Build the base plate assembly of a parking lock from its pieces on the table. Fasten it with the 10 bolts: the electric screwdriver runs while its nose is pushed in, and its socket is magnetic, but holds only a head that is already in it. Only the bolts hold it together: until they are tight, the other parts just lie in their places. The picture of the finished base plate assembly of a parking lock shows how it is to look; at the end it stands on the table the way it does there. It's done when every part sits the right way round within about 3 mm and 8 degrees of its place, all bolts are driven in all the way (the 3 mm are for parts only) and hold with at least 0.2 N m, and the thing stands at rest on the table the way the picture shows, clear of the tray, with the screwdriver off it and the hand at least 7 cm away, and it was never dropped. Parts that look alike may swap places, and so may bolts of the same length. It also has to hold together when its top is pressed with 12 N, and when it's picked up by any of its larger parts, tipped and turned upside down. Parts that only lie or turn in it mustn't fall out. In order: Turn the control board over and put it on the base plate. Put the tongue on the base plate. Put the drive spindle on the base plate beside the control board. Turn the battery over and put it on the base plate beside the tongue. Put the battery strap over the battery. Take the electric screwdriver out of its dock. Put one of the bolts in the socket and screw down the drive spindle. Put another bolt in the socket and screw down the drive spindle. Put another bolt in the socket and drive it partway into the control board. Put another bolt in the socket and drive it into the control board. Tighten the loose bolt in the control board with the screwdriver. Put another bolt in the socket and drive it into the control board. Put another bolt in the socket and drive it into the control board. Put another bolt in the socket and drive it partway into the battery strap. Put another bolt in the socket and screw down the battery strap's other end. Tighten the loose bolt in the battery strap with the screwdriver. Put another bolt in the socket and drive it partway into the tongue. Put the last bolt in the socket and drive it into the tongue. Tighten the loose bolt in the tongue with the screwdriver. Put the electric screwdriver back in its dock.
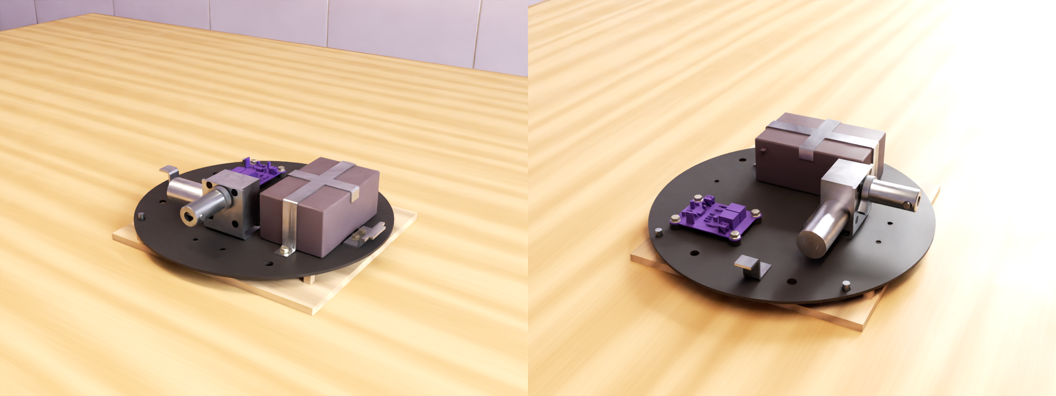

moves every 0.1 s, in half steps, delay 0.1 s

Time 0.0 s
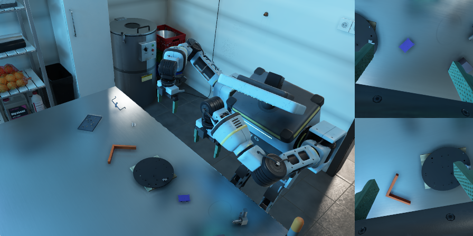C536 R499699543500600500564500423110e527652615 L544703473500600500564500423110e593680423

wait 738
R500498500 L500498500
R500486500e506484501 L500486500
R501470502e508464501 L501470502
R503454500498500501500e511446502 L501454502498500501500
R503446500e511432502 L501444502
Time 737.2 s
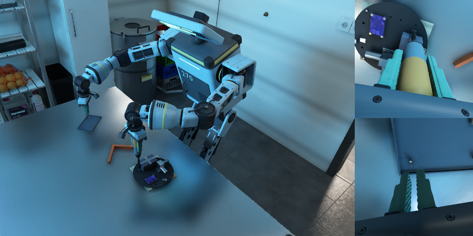C536 R373764609500600499499499400010e425692663 L466732499503600502435500576034e541678499

L501506502
L501508502e500498497
L501508502
L501510502
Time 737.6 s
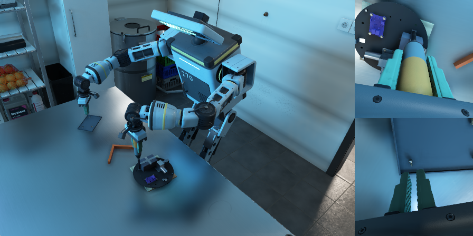C536 R373764609500600499499499400010e425692663 L466733499503600502435500576034e541678499

hold
hold
hold
hold
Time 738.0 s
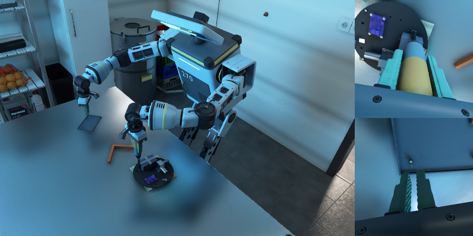C536 R373764609500600499499499400010e425692664 L466734499503600502435501576034e541678499

hold
hold
hold
hold
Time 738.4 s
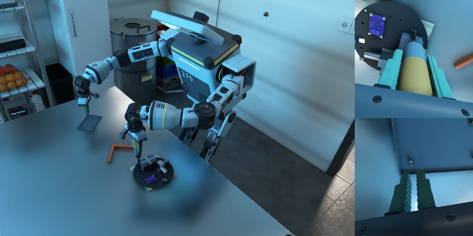C536 R373764609500600499499499400010e425692664 L466734499503600502435501576034e541678499

hold
hold
hold
hold
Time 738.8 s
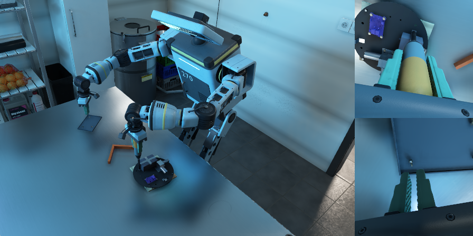C536 R373764609500600499499499400010e425692664 L466734499503600502435501576034e541678499

hold
hold
hold
hold
hold
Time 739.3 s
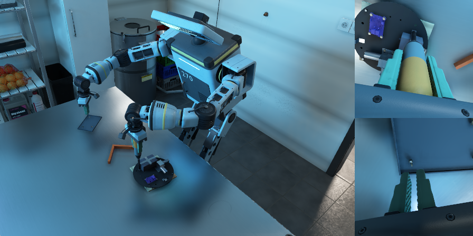C536 R373764609500600499499499400010e425692664 L466734499503600502435501576034e541678499

hold
hold
hold
hold
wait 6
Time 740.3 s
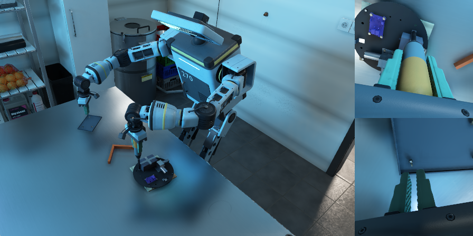C536 R373764609500600499499499400010e425692664 L466734499503600502435501576034e541678499

hold
hold
hold
hold
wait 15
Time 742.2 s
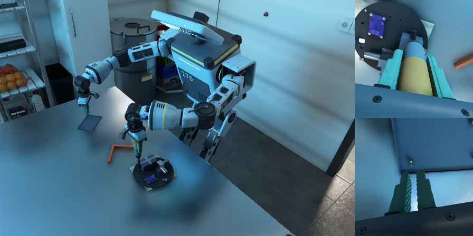C536 R373764609500600499499499400010e425692664 L466734499503600502435501576034e541678499

hold
hold
hold
hold
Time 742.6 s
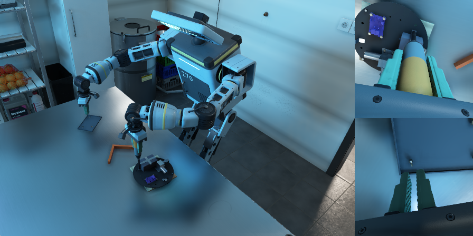C536 R373764609500600499499499400010e425692664 L466734499503600502435501576034e541678499

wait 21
R503508500
R507518502500502500500
R511528502501504502500
R514534502501504502500
R511530502502504499500
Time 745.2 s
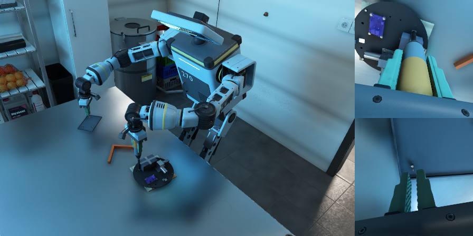C536 R374767609500600499498499400010e425694664 L466734499503600502435501576034e541678499

R506520501
R500508497500500500500
hold
hold
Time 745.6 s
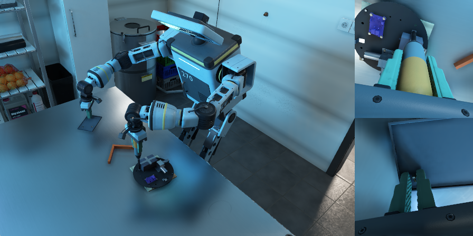C536 R376772609500600500495500400010e426696664 L466734499503600502435501576034e541678499

R500500500500500500497
hold
hold
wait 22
R500494500
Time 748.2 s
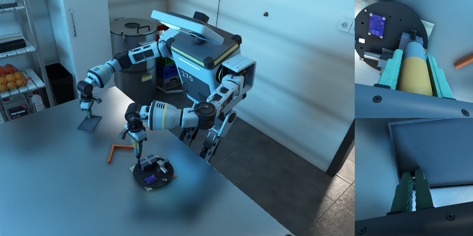C536 R376772609500600500496500400007e426696664 L466734499503600502435501576034e541678499

R502490499
R505490494
R507496492
R504504492 L500506500
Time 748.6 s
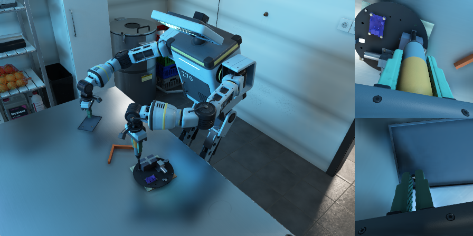C536 R377770608500600500496500400007e426695664 L466734499503600502435501576034e541678499

R502510496
R502510499
R500506500500500500503
hold
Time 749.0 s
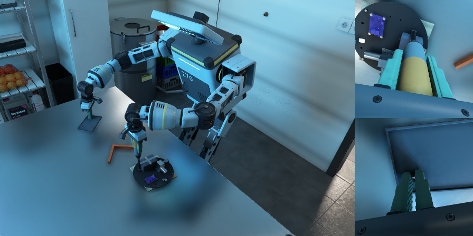C536 R377772608500600500496500400007e426696664 L466734499503600502435501576034e541678499

R500500500
R502494499
R499486498
R493474500
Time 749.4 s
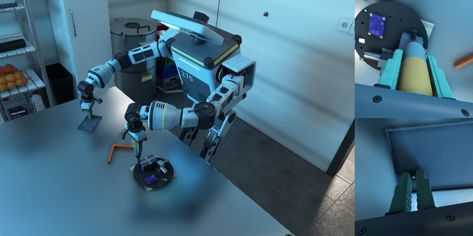C536 R377771608500600500496500400009e426696664 L466734499503600502435501576034e541678499

R488468501500500500503
R486472501500500500503
R487482502500500500497
R493492500
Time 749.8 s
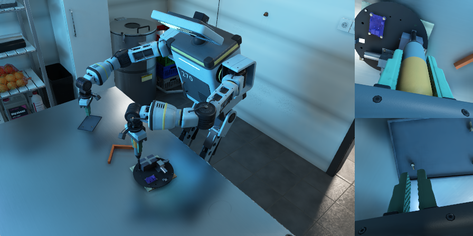C536 R375765608500600500496500400012e425693664 L466734499503600502435501576034e541678499

hold
R500500500500500500508
R500500500e497492500
hold
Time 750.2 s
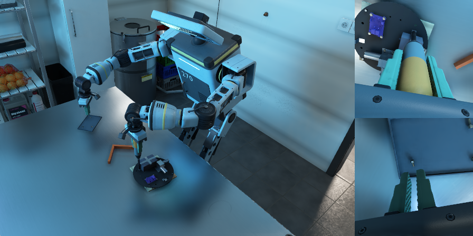C536 R374765608500600500496500400010e425693664 L466734499503600502435501576034e541678499

hold
R500502500
hold
R500500500500500500503
R500500500500500500503
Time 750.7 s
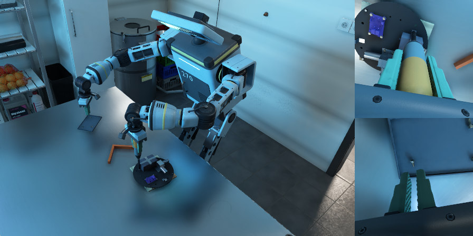C536 R374765608500600500496500400010e425692664 L466734499503600502435501576034e541678499

R500500500500500500497
hold
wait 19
R500502500
R500510500
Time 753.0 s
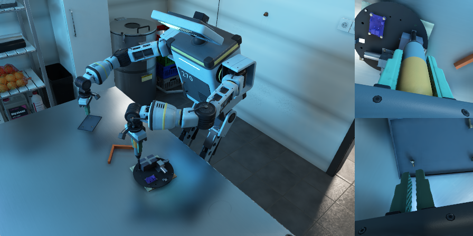C536 R374765608500600500496500400008e425692664 L466734499503600502435501576034e541678499

R498518501
R499526498500502500500
R499532498
R499528498
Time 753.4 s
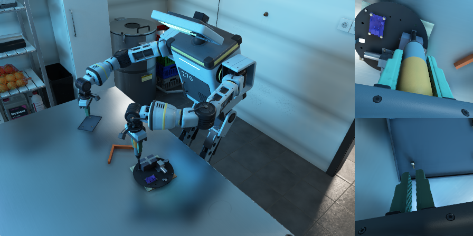C536 R374767608500600500496500400008e425694663 L466734499503600502435501576034e541678499

R497520500
R499514498
R502510499
hold
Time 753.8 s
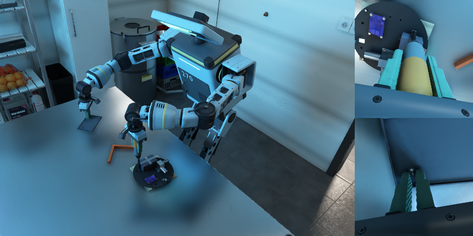C536 R374773608500600500495500400008e426696660 L466734499503600502435501576034e541678499

hold
R502506499500500500497
hold
R500506500500500500497
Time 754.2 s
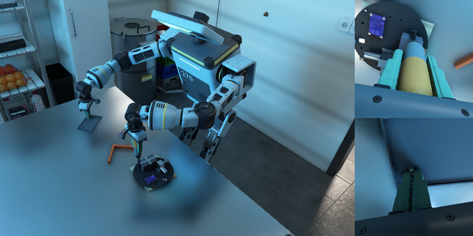C536 R374773608500600500495500400003e426696661 L466734499503600502435501576034e541678499

hold
hold
R502506499499500498504
hold
R502506499500500500500
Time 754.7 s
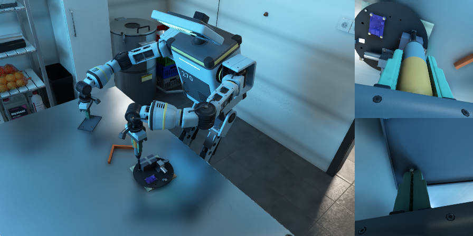C536 R374773608500600500495500400002e426696661 L466734499503600502435500576034e541678499

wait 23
R500502500 L500504500
R500496500 L500502500
R503480498 L500496500
R508456494499502498500 L500488500
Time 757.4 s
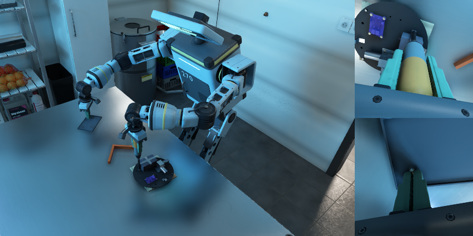C536 R374772608500600500495500400002e426696661 L466733499503600502435501576034e541678499

R520448483494506492500 L500474500
R540454467486510485500 L499456498
R561470451482516479500 L499446498
R574484442475520474500e502508513 L499434498
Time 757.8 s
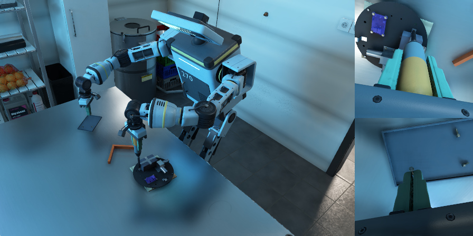C536 R379763604505600494490495401002e425693665 L466728499503600502435500576034e541676499

R579492435473522470500 L497426500500498500500
R581492434474524469500 L496424505500490500500
R581490431475522466500 L495436514499472498500
R580488430476522465500 L492456523499450498500
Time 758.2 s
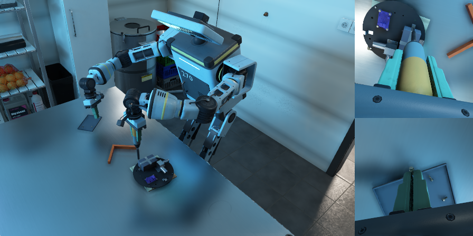C536 R393760592520595477474482405002e426696667 L465715499503600502434500575034e540669499

R581490429476520465500e510528497 L488476534497430500500e488486507
R583488430477520462500 L486490538496418498500
R581488431478518461500 L487496540497414500500
R581488431478518461500 L487498542499412498500
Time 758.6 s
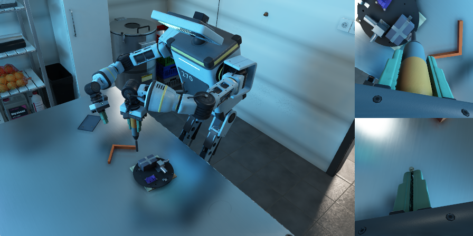C536 R411757576538582456454475415002e429702666 L463707504503600502409502541034e537666501

R579488433481516462500 L489498541499410498500e486498511
R580486430481516462500 L489498541497410500500
R580486430481514459500e528540474 L487498540497410500500
R581486434483512458500 L486500538499410498500
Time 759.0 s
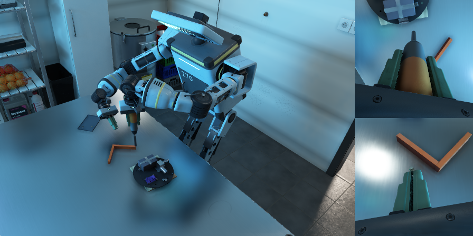C536 R430754559553557438435480427002e434712663 L460707514502600502405503468034e534666503

R577484439483510458500 L486498538499410498500
R574484442484508459500 L486498538499410498500e482498513
R561484451486508465500 L486496538497412500500
R543488465489506476500 L487496540497412500500
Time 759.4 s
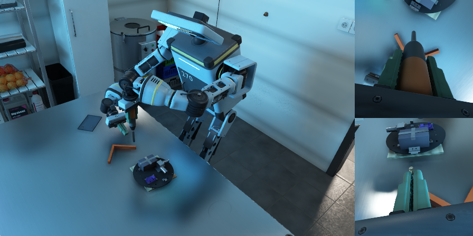C536 R447751545562530428425494434002e441721656 L457707523502600502446503416034e530667506

R524492479494504485500 L487494542498410501500
R511498492 L487498542500410500500e483498518
L486498541500412500500
L487498540498416501500
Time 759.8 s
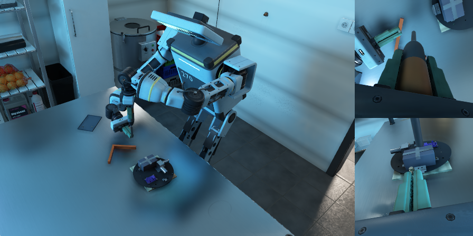C536 R453749540563519424423501436002e446726653 L455707532501600501510501400034e527667510

L489502536499426498500
L491498524500446500500
L494498512500468500500
L498498504
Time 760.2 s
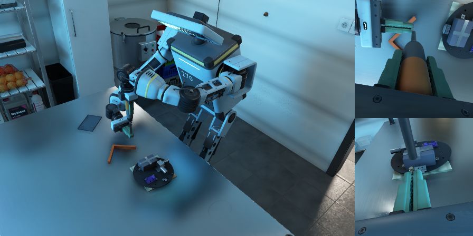C536 R453749540563519424423500436002e446725653 L452707539501600501559500419034e523668514

hold
hold
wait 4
L500498500498498501500
hold
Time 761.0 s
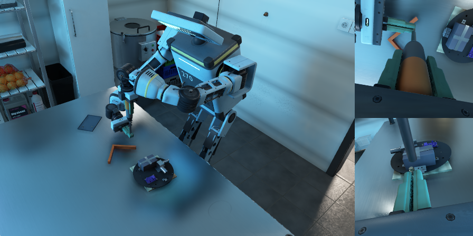C536 R453749540563519424423500436002e446725653 L452707539501600501563500423034e523668514

L501498502500500500500
hold
L500498500
hold
